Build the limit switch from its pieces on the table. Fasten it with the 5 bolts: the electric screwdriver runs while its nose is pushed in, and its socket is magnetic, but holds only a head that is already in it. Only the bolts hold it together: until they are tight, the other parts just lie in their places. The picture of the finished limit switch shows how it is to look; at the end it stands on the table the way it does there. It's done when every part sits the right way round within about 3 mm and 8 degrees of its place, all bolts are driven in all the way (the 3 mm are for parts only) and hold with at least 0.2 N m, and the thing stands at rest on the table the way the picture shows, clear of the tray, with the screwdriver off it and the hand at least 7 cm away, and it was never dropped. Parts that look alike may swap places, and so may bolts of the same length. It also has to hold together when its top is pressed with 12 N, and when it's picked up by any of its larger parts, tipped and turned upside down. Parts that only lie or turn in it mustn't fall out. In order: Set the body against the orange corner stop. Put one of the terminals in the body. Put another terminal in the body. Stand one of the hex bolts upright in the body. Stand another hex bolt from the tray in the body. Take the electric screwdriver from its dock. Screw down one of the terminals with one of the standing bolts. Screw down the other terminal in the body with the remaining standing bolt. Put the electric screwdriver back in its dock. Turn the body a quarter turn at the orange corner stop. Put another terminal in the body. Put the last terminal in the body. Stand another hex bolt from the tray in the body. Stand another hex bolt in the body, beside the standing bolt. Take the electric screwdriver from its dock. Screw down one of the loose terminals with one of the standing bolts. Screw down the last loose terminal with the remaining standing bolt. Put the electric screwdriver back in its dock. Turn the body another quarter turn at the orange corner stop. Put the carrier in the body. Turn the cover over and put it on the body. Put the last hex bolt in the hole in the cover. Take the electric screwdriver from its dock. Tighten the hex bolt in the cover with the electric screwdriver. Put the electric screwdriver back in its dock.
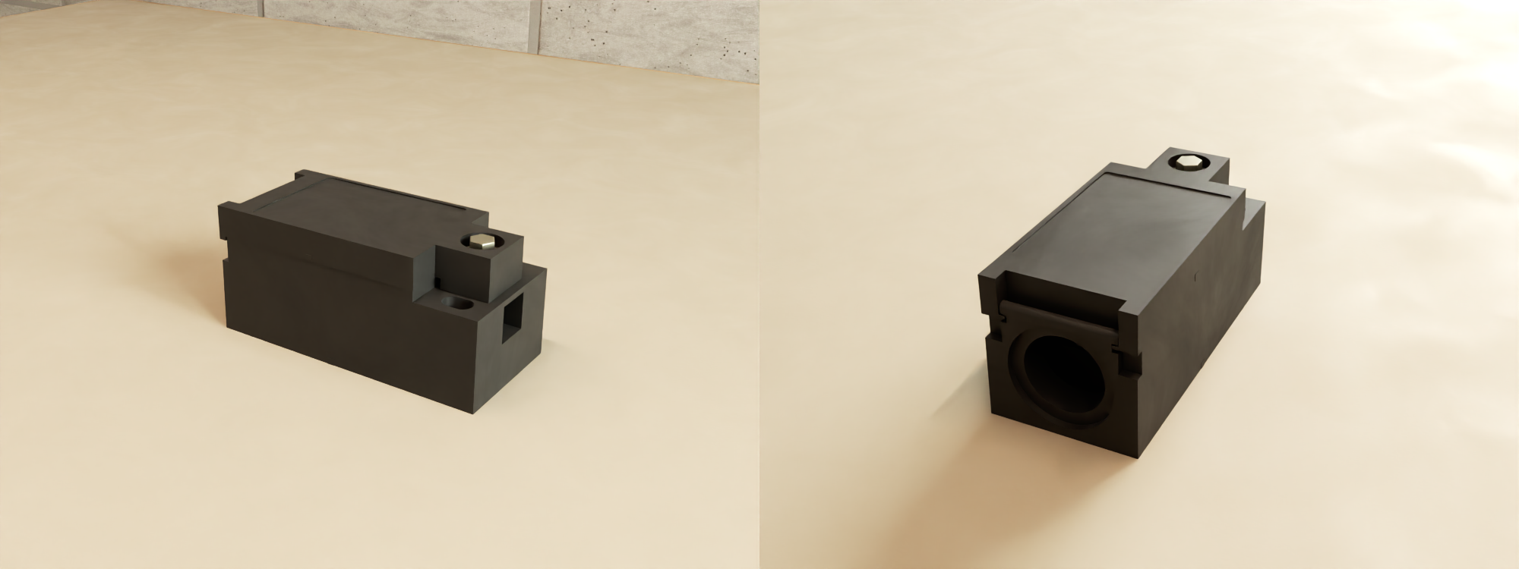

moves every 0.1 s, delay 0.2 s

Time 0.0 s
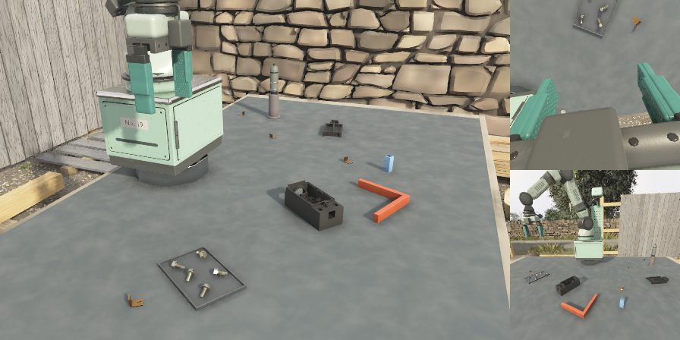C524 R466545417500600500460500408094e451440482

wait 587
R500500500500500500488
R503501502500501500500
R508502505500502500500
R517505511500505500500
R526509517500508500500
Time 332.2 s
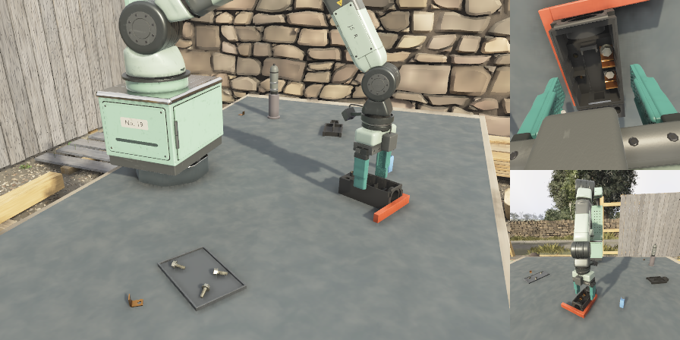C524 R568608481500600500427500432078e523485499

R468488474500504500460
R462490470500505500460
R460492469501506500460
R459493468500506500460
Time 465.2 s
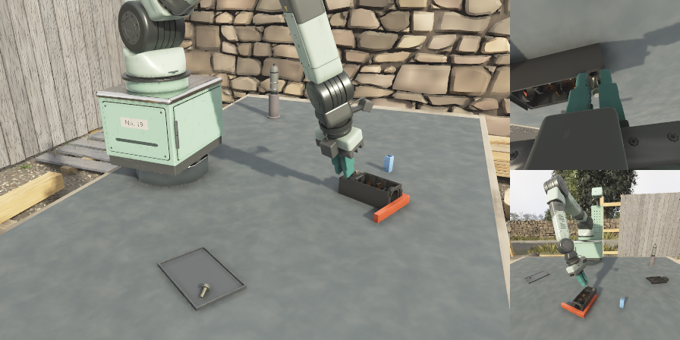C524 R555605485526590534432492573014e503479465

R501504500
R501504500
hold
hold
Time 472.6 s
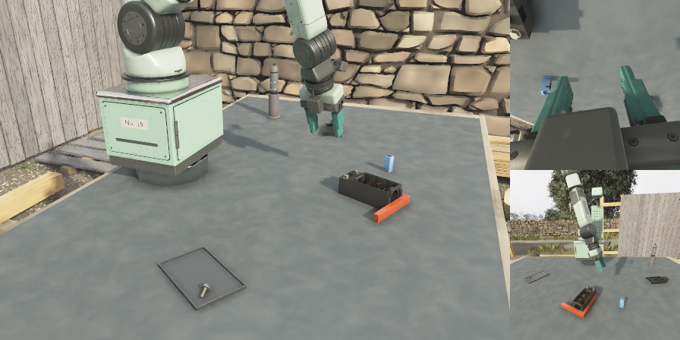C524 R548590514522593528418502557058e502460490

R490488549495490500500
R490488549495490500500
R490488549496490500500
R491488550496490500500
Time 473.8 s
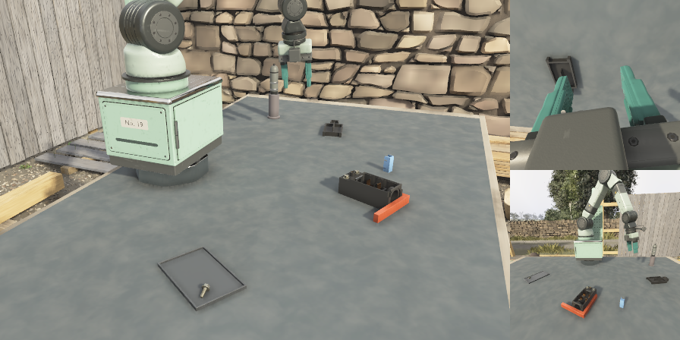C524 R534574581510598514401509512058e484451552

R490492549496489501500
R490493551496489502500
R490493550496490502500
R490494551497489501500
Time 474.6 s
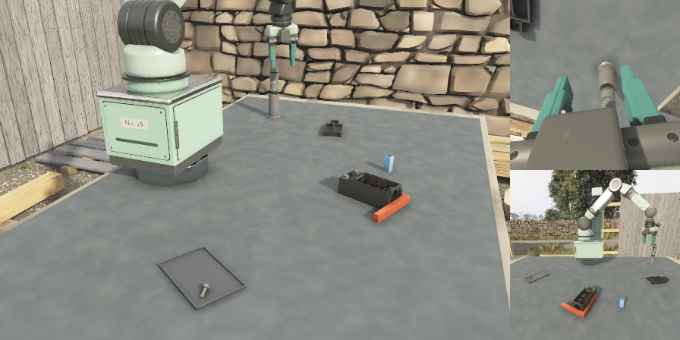C524 R526567625504600505402505480058e474462576

R491504542498491502500
R493511529499493501500
R497517516499496501500
R498522507
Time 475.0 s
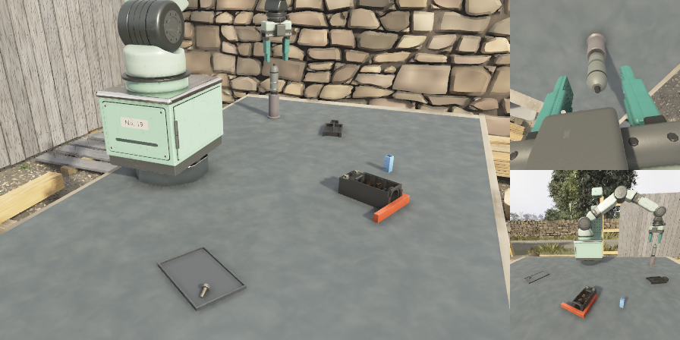C524 R521567645500600500406501466058e475474586

R500523501
R500520499
R501515499
hold
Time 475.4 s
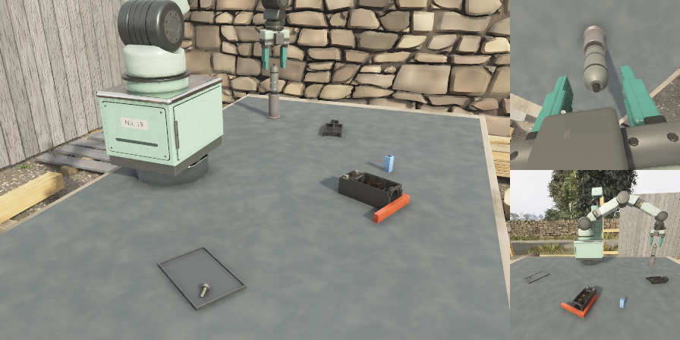C524 R520575649499600499407499463058e477481590

R500502500
hold
hold
hold
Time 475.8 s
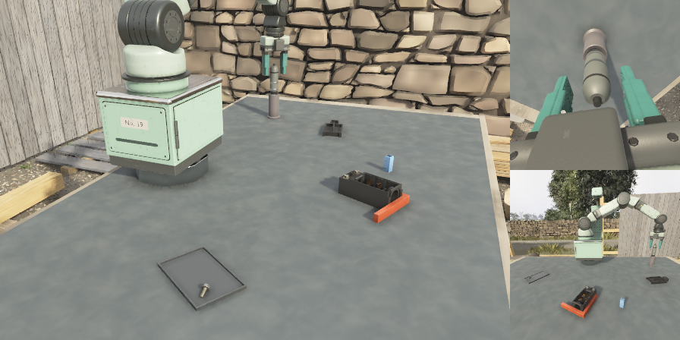C524 R521579649500600499407499463058e477483591

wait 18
R500505500
R499511501501500499500
R499514501
R499513500
R499512499500501500500
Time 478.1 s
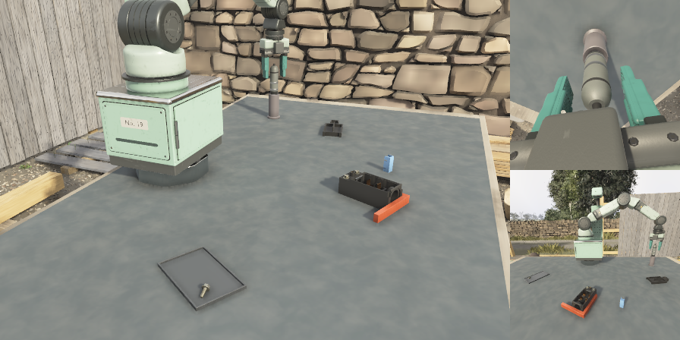C524 R520582649500600500407500463058e477484591

R500511500
R500508500500500500500
R500504500
hold
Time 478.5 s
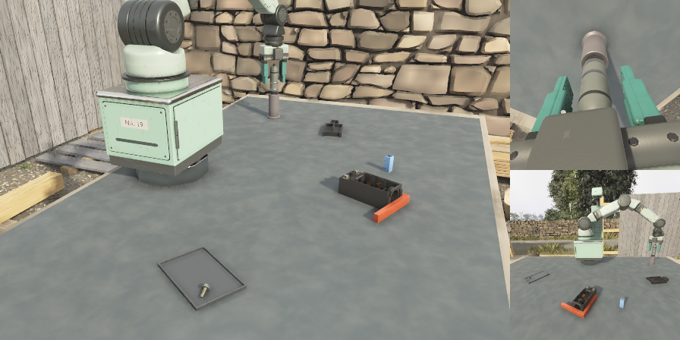C524 R520587649500600500407501464058e478486593

R500500500500500500467
hold
hold
hold
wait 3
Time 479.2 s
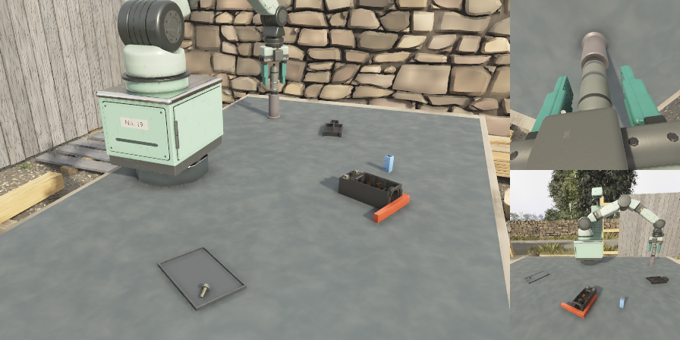C524 R520588649500600500407500463054e478487593

hold
hold
hold
hold
R500500500500500500490
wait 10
R500499500
R500494500
R500487500
R500479500
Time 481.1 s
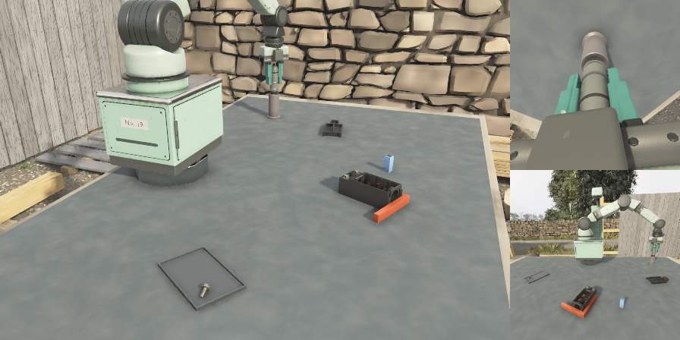C524 R520588649501600500407501463031e478487593

R500474500
R500473500
R500474500
R500475500
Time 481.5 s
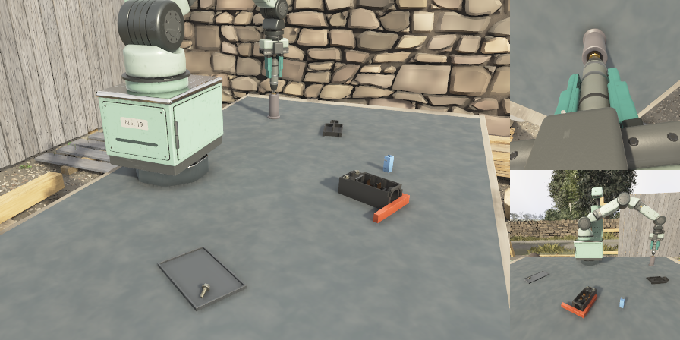C524 R520580649501600500407501463031e477482591

R501475500
R500474500
R501476497
R503480488
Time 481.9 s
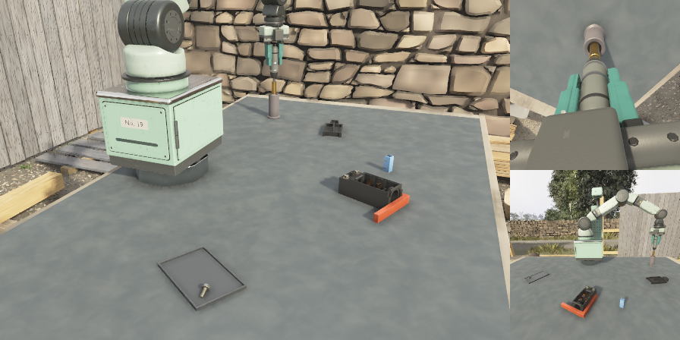C524 R520571649501600500407501463031e475477588

R506484476
R508488463500499500500
R510491454
R511493450499499500500
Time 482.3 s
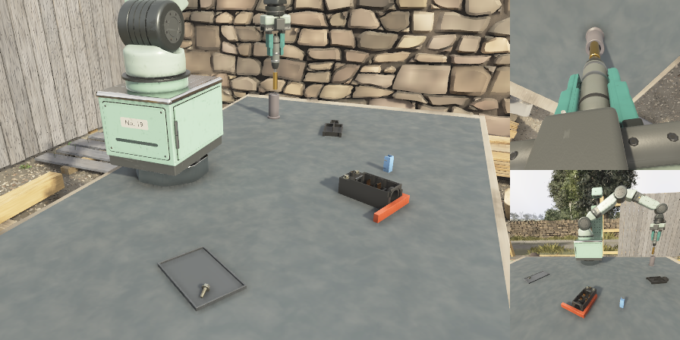C524 R521561643501600500407501463031e474470584

R512495450499498501500
R512496449
R512497449500499500500
R512498450
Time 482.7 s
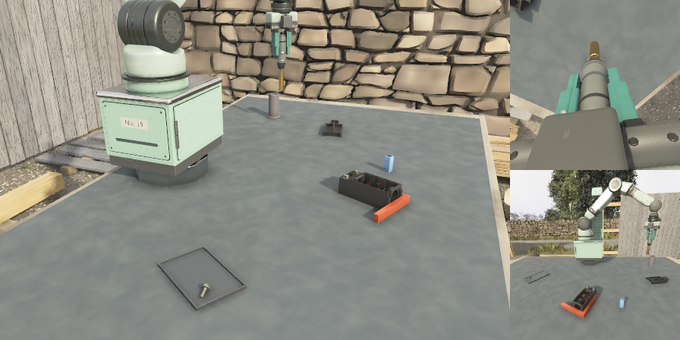C524 R526558623500600500408500461031e475459573

R512499451500499500500
R512499450
R512500450499498500500
R512500450
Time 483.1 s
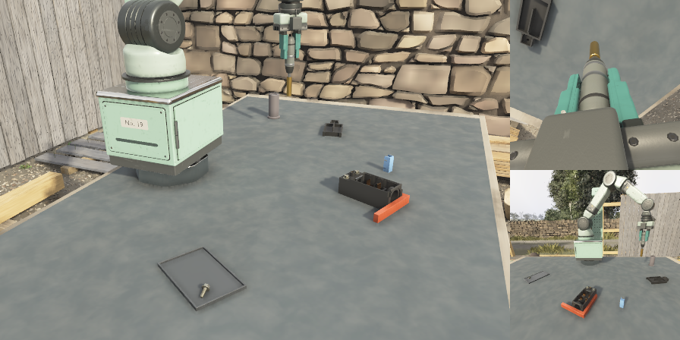C524 R531557601500600501408501460031e477452561

R512500450500499500500
R512500449500499500500
R512501448
R512501448500499500500
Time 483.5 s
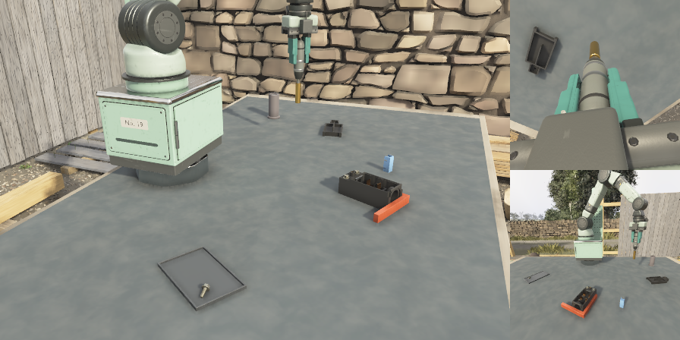C524 R536558579500600500409501458031e479447551

R513502449500499500500
R512503450500499500500
R512503450499498500500
R512503448
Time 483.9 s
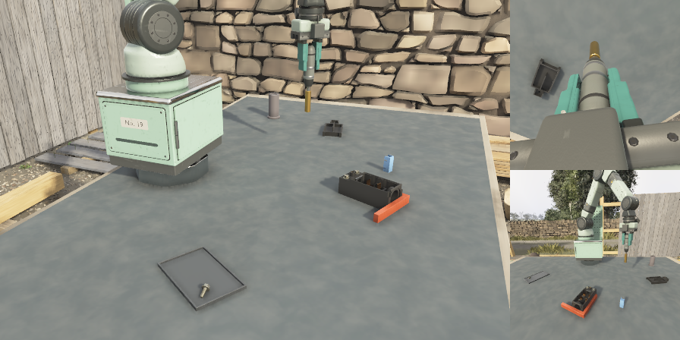C524 R541559557500600501410501457031e482445541

R512503448500499500500
R512503449500499500500
R512504450
R511505450500499500500
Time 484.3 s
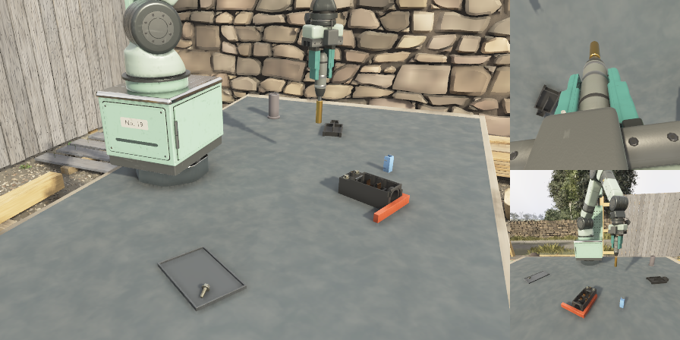C524 R546560535500600501411501455031e486446533

R510507451500499500500
R511507450500499500500
R512507451500498500500
R512508450
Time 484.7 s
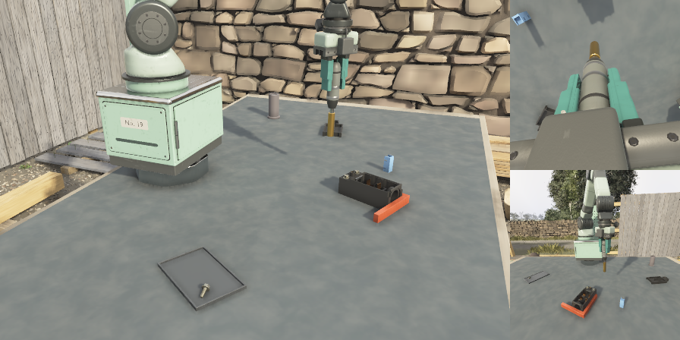C524 R550562516500600501412500453031e492448524

R511510453499499500500
R509513462
R507515473
R503514487
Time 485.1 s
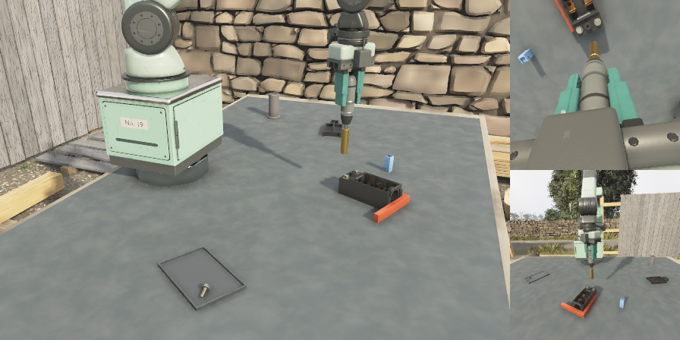C524 R555567493500600501413500451031e500453514

R501512496
R500506500
R500502500
hold
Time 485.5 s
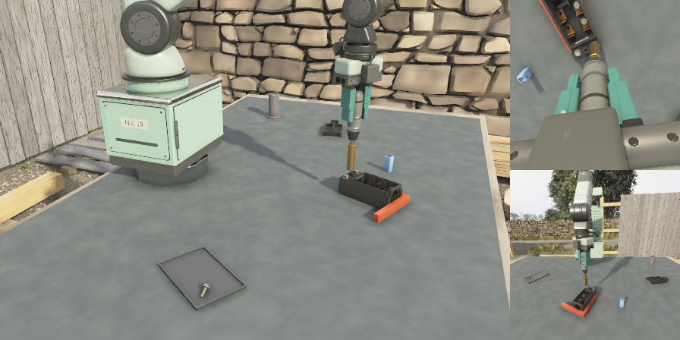C524 R557573485500600500413500451031e504457510

hold
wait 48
R498500502
R496501505
R496503505
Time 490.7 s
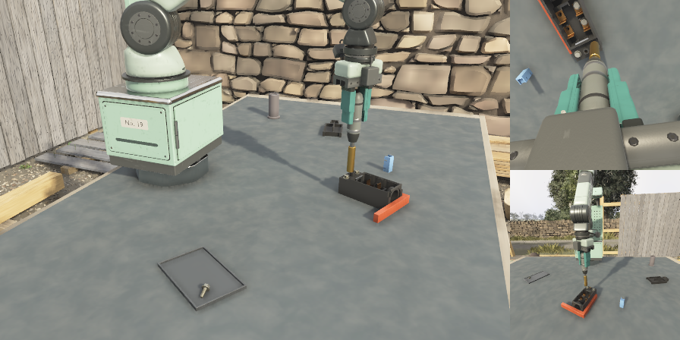C524 R557574485500600500413500451031e505457510

R497505504
R498506502
R499505501
R500504500
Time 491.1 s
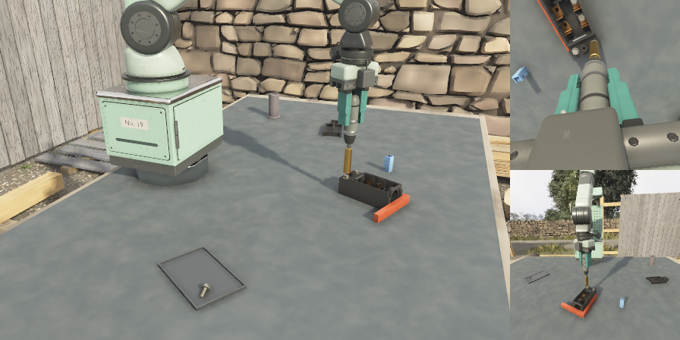C524 R555575487500600500413500451031e505457510

R500504500
R500504500
R499504500
R500502500
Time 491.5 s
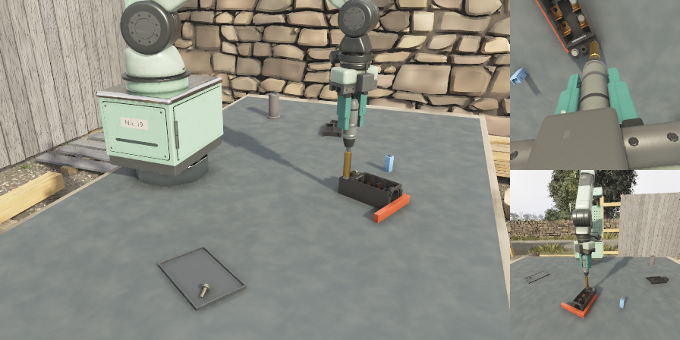C524 R555577487500600500413500451031e506458510

R500501501
hold
hold
hold
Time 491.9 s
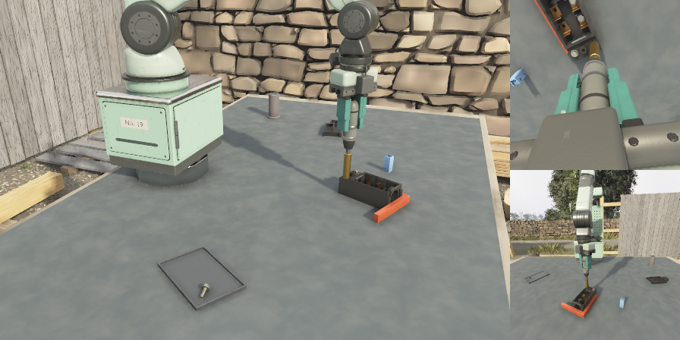C524 R555578487500600500413500451031e506459510

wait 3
R500499500
R499497501
R500496500
R502497499
R505499497
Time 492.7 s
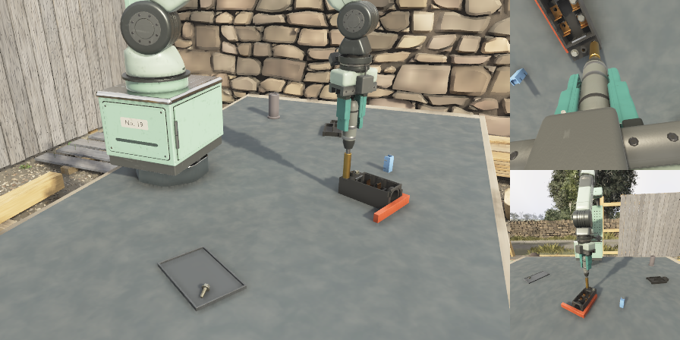C524 R555578487500600500413500451031e506459510

R506500496
R505499496
hold
R501499499
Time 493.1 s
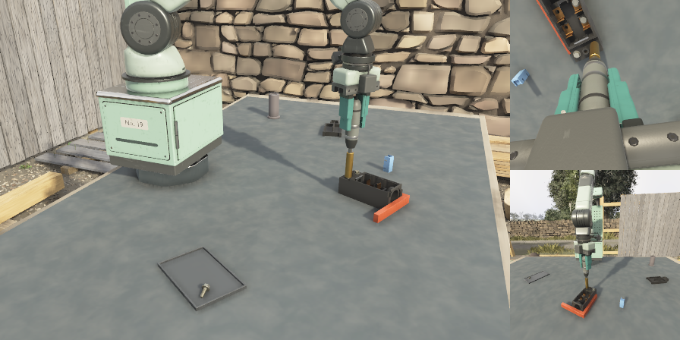C524 R557578487499600500413500451031e507459510

R499499500
R498496501
R498491501
R501486500
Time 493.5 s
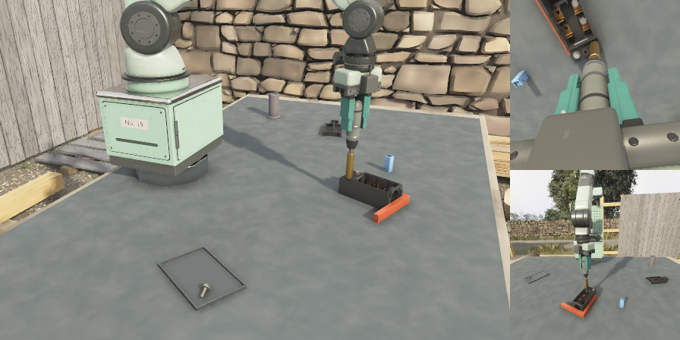C524 R557578486499600501413500451031e507460509

R506481498
R515482494
R528491490
R535498487
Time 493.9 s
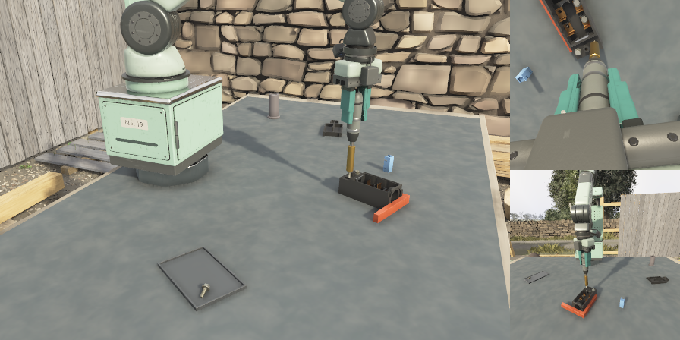C524 R558572486500600500413500451031e504457510

R537500486
R530502488
R518506494
R508507497
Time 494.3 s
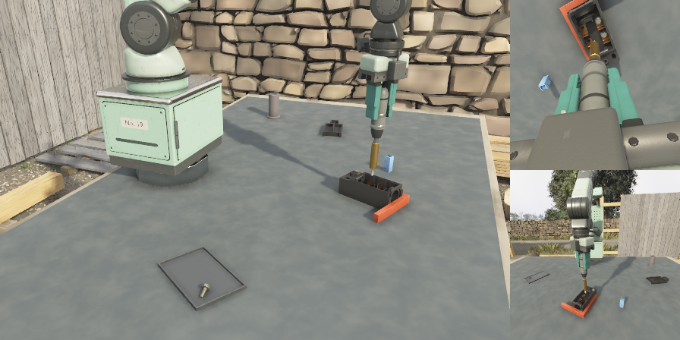C524 R571570481500600500413500451031e511464507

hold
hold
R500499500
hold
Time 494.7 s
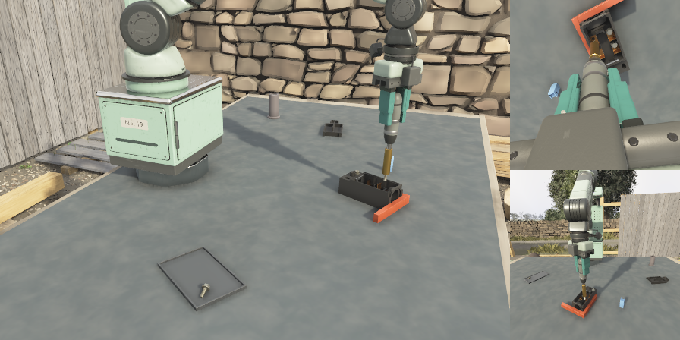C524 R576572479500600500413500451031e514468506

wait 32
R500501500
R500503501
R500506501
R500508500
R500509500
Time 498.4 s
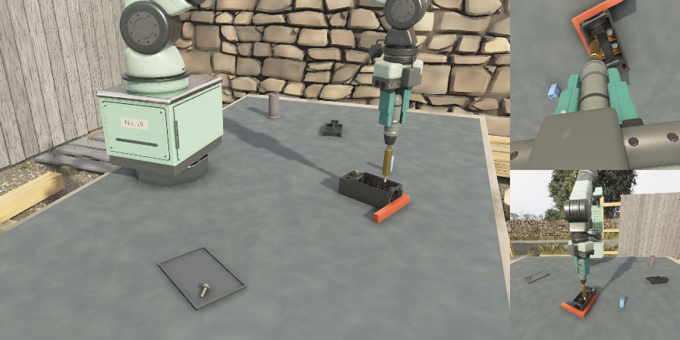C524 R576573479500600500413500451031e515469506

R501509500
R501507501
R501504500
R500502500
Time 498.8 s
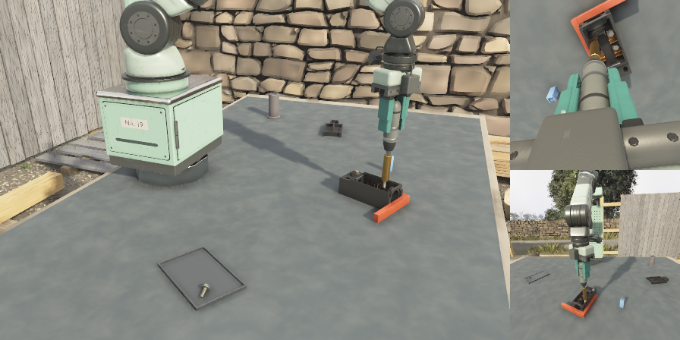C524 R576577479500600500413500451031e516471506

R500502500
hold
R500500501
R499500501
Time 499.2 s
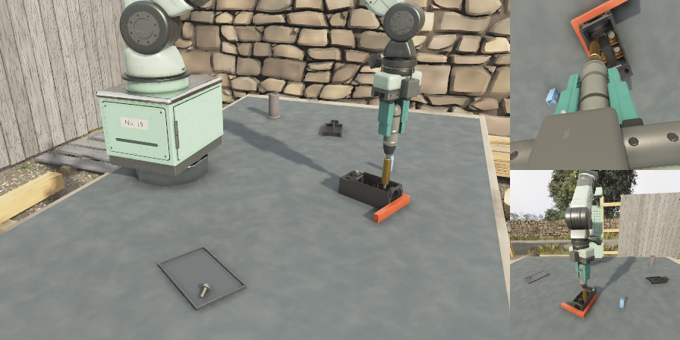C524 R576579479500600500413500451031e517472506

hold
R500500500
R501501500
hold
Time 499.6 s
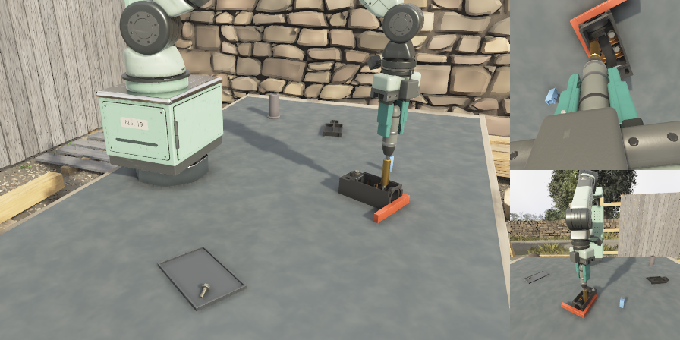C524 R576579479500600500413500451031e517472506

R500500500
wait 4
R500500500
R501502501
R502503502
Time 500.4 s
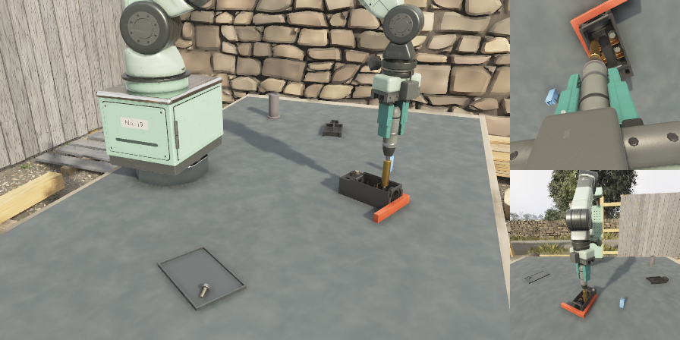C524 R576580479500600500413500451031e517472506

R502503502
R501503501
R500503501
R500502501
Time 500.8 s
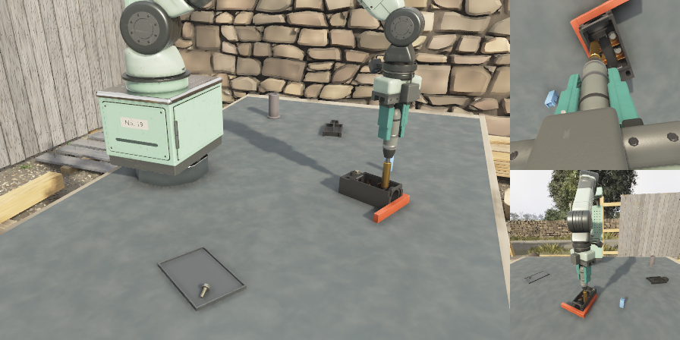C524 R577581480499600500413499451031e518473506

R501501501
hold
hold
hold
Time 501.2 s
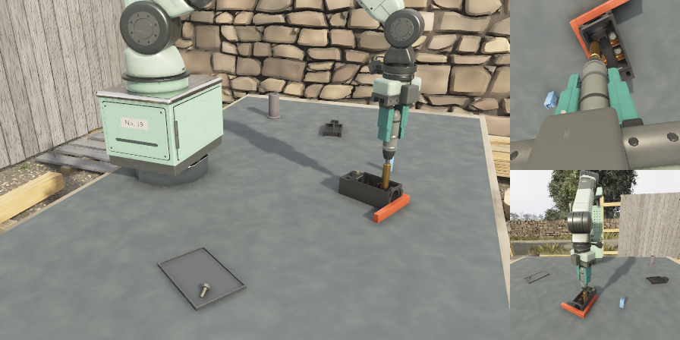C524 R577582480499600499413499451031e518474506

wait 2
R500503501
R500506501
R500507501
R500507501
R500507501
R500507501
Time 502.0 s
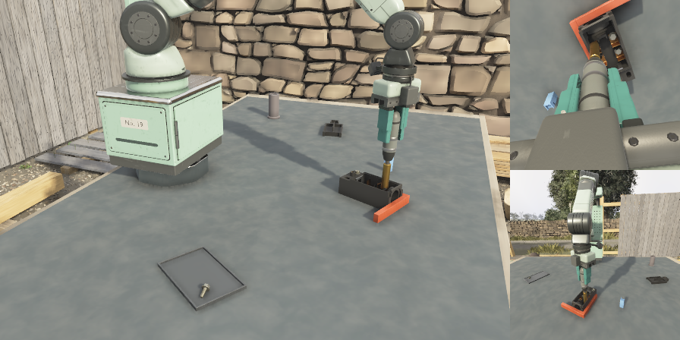C524 R577583480499600499413499451031e518474506

R500508501
R500509501
hold
hold
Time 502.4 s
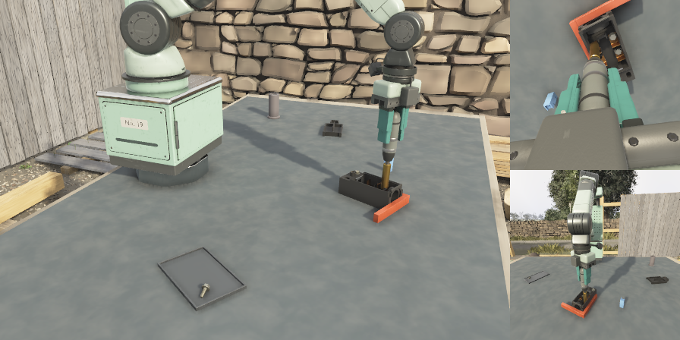C524 R577583480499600500413499451031e519474506

hold
hold
R500509501
hold
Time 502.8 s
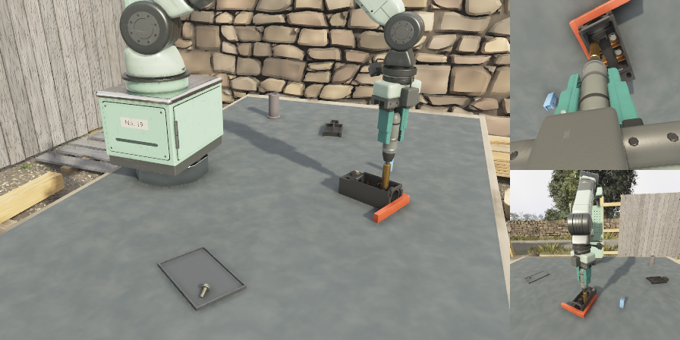C524 R577583480499600500413499451031e519475506

hold
hold
R500509501
hold
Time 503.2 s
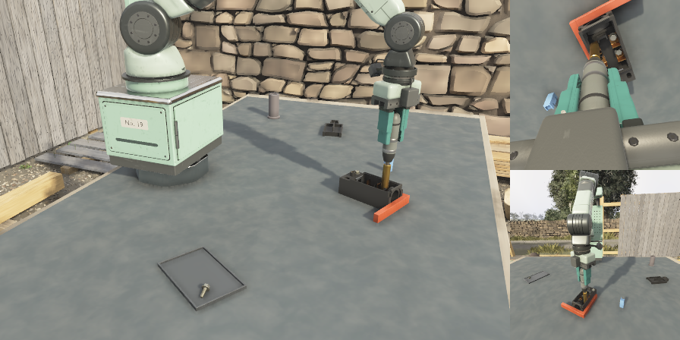C524 R577584480499600500413499451031e519475506

R500509501
hold
hold
hold
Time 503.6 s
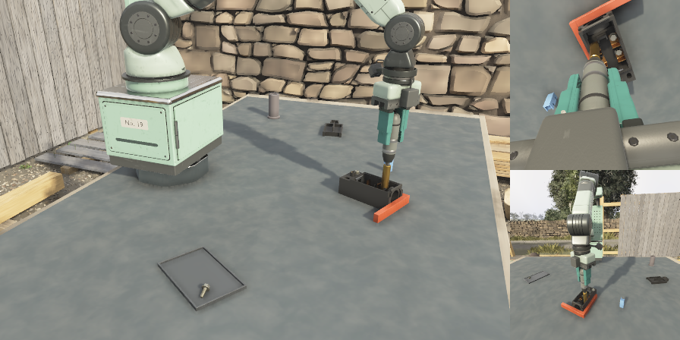C524 R577584480499600500413499451031e519475506

R500509501
hold
hold
hold
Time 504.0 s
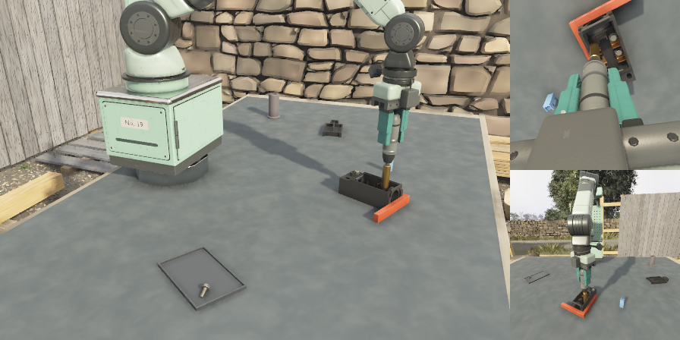C524 R577584480499600500413499451031e519475506

R500509501
hold
hold
hold
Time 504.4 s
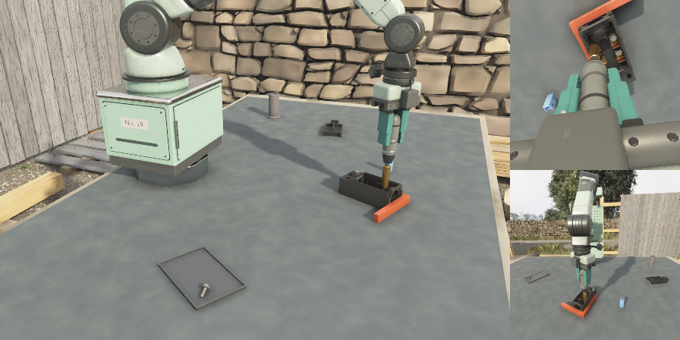C524 R577584480499600500413499451031e519475505

R500509501
hold
R500509501501500499500
hold
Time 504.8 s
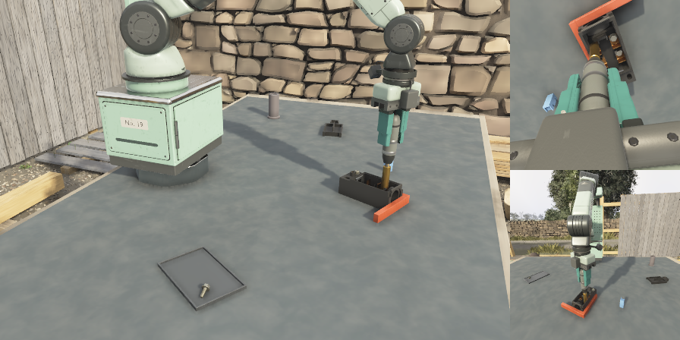C524 R577585479499600500413499451031e519475505

hold
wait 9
Re500502491
hold
hold
